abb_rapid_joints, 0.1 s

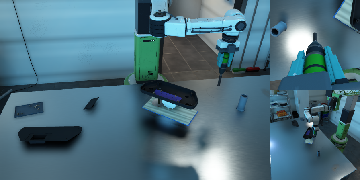R joints 20 83 -86 100 -96 95 -100, 724 236 289, 0 0 -100, -1 -100 0, 35. Torso joints 488. Base. Camera 1739 -351 844, -83 12 -55, 14 99 0
MoveAbsJ [20.1,83.4,-86.2,99.8,-95.9,95.1,-100.2], vmax, fine, tool0;
g_MoveTo 35.3;
Set_torso [488.4];
Set_base [0.0,0.0,0.0];

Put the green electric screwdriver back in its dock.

MoveAbsJ [11.9,82.4,-86.0,92.5,-97.6,94.3,-99.4], vmax, fine, tool0;
g_MoveTo 0.4;
Set_base [0.0,0.2,0.0];
